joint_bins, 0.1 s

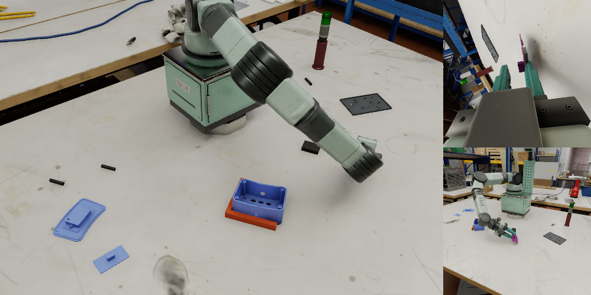R joints 24 86 46 83 1 53 -32, 437 176 50, -40 75 -53, 25 -47 -85, 27. Camera 875 -688 816, -59 48 -65, 63 78 0

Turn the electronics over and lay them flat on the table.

129 124 129 131 129 128 130 73
